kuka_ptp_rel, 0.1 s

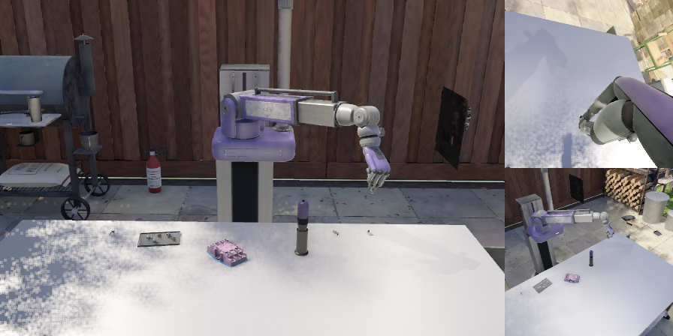R joints -42 97 150 -8 -75 3, 565 447 246, -14 -24 -96, 78 58 -26, 0, tips 16 43 122, 17 55 121, 7 34 74, -8 29 66, -17 31 59. Torso joints 655. Base. Camera 2094 95 877, -94 -2 -35, -3 100 0

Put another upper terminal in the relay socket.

PTP_REL {A1 0.95, A2 1.27, A3 0.3, A4 -0.99, A5 -3.31, A6 -0.37}
